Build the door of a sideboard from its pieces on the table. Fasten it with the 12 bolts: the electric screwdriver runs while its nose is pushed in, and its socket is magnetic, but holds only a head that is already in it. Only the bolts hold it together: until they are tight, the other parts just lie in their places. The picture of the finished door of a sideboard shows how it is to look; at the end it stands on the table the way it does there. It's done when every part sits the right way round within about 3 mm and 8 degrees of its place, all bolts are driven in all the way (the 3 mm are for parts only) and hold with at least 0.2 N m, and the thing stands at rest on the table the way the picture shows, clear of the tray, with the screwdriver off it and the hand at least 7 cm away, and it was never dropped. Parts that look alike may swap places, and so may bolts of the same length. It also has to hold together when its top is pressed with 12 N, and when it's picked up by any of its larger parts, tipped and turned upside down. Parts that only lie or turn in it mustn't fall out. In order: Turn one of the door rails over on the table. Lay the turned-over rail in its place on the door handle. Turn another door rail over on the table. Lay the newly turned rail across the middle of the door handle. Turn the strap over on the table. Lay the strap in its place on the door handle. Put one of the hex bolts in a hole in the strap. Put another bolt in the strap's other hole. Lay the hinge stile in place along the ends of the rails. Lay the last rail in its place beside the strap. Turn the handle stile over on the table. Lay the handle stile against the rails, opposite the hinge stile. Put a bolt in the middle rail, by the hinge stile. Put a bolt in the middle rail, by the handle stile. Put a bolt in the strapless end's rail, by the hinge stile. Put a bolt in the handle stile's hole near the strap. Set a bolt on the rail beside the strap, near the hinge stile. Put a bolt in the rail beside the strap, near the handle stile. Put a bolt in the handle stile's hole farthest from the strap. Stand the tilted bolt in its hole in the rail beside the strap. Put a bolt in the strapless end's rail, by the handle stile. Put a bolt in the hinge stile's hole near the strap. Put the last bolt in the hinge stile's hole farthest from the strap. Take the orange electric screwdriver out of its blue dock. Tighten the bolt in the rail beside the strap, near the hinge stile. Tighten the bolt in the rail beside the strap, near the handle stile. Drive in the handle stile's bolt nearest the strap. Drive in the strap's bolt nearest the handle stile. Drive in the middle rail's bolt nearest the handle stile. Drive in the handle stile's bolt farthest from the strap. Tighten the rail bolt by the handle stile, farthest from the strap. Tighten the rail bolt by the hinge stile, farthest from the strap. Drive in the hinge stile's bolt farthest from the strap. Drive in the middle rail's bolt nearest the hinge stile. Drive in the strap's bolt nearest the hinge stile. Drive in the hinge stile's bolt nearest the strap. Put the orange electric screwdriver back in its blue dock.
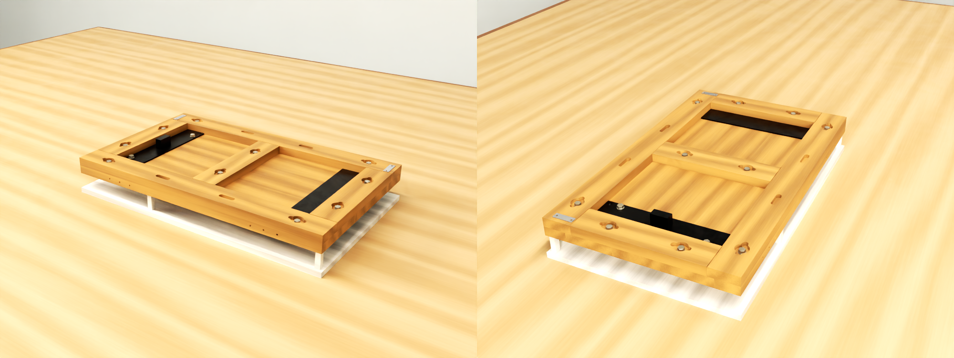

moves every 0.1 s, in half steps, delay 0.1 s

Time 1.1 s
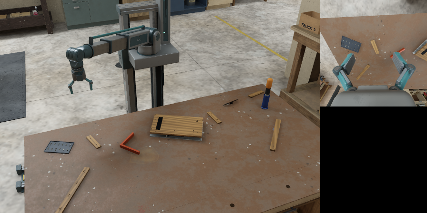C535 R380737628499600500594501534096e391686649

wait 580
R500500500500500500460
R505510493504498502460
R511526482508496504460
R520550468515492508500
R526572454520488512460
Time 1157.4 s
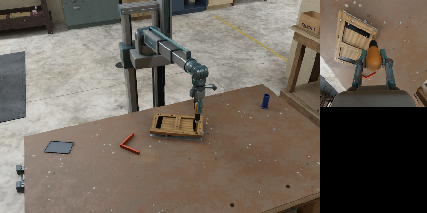C535 R543755605500600499534499406034e534701628

hold
hold
R500510500
hold
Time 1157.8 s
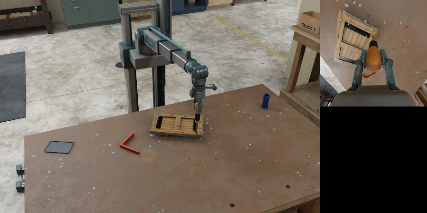C535 R543755605500600499534499406034e534701628

hold
hold
hold
hold
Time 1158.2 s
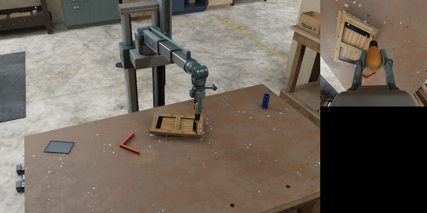C535 R543755605500600499534499406034e534701628

hold
hold
hold
R501510502
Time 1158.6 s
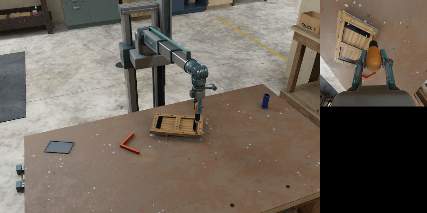C535 R543755605500600499534499406034e534701628

hold
hold
R500508500
hold
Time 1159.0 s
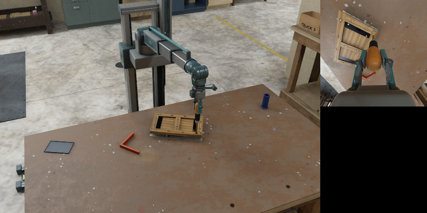C535 R543755605500600499534499406034e534701628

hold
hold
R502510499
hold
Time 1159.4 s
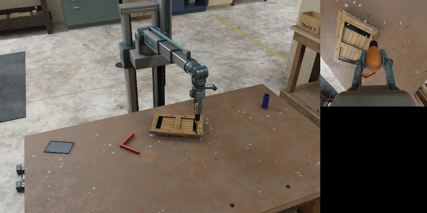C535 R543755605500600499534499406034e534701628

R500510500
hold
hold
hold
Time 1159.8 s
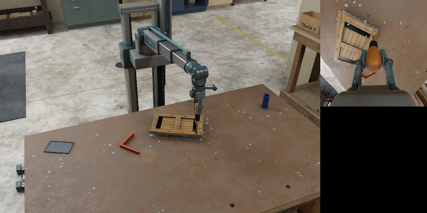C535 R543755605500600499534499406034e534702628

R500510500
hold
R501510502
hold
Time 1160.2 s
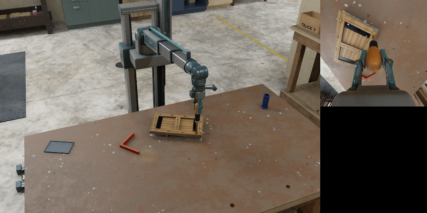C535 R543755605500600499534499406034e534702628

hold
hold
hold
hold
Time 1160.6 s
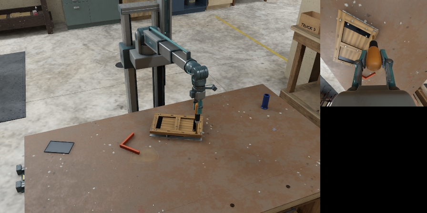C535 R543756605500600499535499406034e534702628

hold
hold
hold
hold
